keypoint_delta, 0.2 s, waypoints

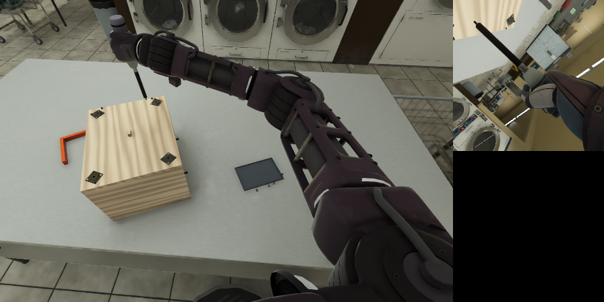R -241 258 560, -18 8 98, -97 15 -19, 0, tips 30 53 86, 17 30 59, 5 29 59, -8 25 55, -18 25 54. Base. Head -26 51. Camera 648, 0 78 62, 100 -1 0

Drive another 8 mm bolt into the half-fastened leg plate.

R509497499501500500501499500t499502499i502509487m499509491r499510491l500509487 B500499500 E500500
